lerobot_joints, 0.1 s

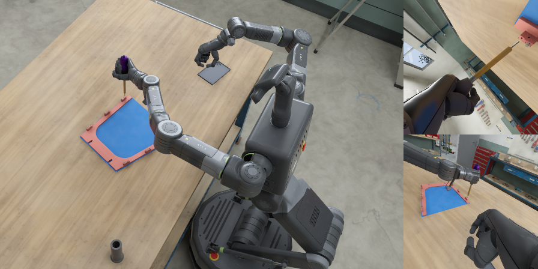R joints 85 80 -62 115 101 -63 21, 450 -277 192, -12 33 -94, 94 35 0, 0, tips 17 36 106, 19 58 108, 7 44 74, -10 40 66, -21 39 60. L joints 98 0 -104 54 8 -36 2, 792 -51 187, 93 35 -9, -34 93 16, 0, tips 36 -63 103, 20 -35 71, 6 -34 71, -9 -30 67, -21 -29 65. Torso joints 192. Base. Camera 1 1078 1631, 17 -57 -80, -89 -43 12
{"right_j1.pos": 85.4, "right_j2.pos": 79.6, "right_j3.pos": -62.5, "right_j4.pos": 115.3, "right_j5.pos": 101.1, "right_j6.pos": -63.2, "right_j7.pos": 21.0, "right_grip.pos": 0, "right_thumb_x.pos": 17.2, "right_thumb_y.pos": 35.9, "right_thumb_z.pos": 106.1, "right_index_x.pos": 18.5, "right_index_y.pos": 58.2, "right_index_z.pos": 107.9, "right_middle_x.pos": 6.6, "right_middle_y.pos": 43.6, "right_middle_z.pos": 74.0, "right_ring_x.pos": -9.8, "right_ring_y.pos": 40.3, "right_ring_z.pos": 65.7, "right_little_x.pos": -21.1, "right_little_y.pos": 39.2, "right_little_z.pos": 59.7, "left_j1.pos": 97.9, "left_j2.pos": -0.1, "left_j3.pos": -103.7, "left_j4.pos": 53.6, "left_j5.pos": 8.2, "left_j6.pos": -36.1, "left_j7.pos": 2.5, "left_grip.pos": 0, "left_thumb_x.pos": 35.6, "left_thumb_y.pos": -62.6, "left_thumb_z.pos": 102.9, "left_index_x.pos": 19.6, "left_index_y.pos": -35.3, "left_index_z.pos": 70.9, "left_middle_x.pos": 5.5, "left_middle_y.pos": -33.9, "left_middle_z.pos": 70.6, "left_ring_x.pos": -8.9, "left_ring_y.pos": -29.6, "left_ring_z.pos": 66.8, "left_little_x.pos": -21.3, "left_little_y.pos": -28.7, "left_little_z.pos": 64.8, "t1.pos": 191.9, "forward.pos": 0.0, "left.pos": 0.0, "turn_left.pos": 0.0}

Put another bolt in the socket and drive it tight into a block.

{"right_j1.pos": 85.4, "right_j2.pos": 79.6, "right_j3.pos": -62.5, "right_j4.pos": 115.4, "right_j5.pos": 101.1, "right_j6.pos": -63.2, "right_j7.pos": 21.0, "right_grip.pos": 1, "right_thumb_x.pos": 17.3, "right_thumb_y.pos": 35.9, "right_thumb_z.pos": 106.1, "right_index_x.pos": 18.4, "right_index_y.pos": 58.2, "right_index_z.pos": 108.0, "right_middle_x.pos": 6.5, "right_middle_y.pos": 43.6, "right_middle_z.pos": 74.2, "right_ring_x.pos": -9.8, "right_ring_y.pos": 40.2, "right_ring_z.pos": 65.7, "right_little_x.pos": -21.1, "right_little_y.pos": 38.6, "right_little_z.pos": 59.3, "left_j1.pos": 97.6, "left_j2.pos": -0.1, "left_j3.pos": -103.6, "left_j4.pos": 53.6, "left_j5.pos": 8.2, "left_j6.pos": -36.1, "left_j7.pos": 2.5, "left_grip.pos": 0, "left_thumb_x.pos": 34.4, "left_thumb_y.pos": -64.9, "left_thumb_z.pos": 101.6, "left_index_x.pos": 21.5, "left_index_y.pos": -44.3, "left_index_z.pos": 57.0, "left_middle_x.pos": 5.4, "left_middle_y.pos": -43.0, "left_middle_z.pos": 57.7, "left_ring_x.pos": -10.2, "left_ring_y.pos": -40.6, "left_ring_z.pos": 52.8, "left_little_x.pos": -22.0, "left_little_y.pos": -38.7, "left_little_z.pos": 46.9, "t1.pos": 191.9, "forward.pos": 0.0, "left.pos": 0.0, "turn_left.pos": 0.0}
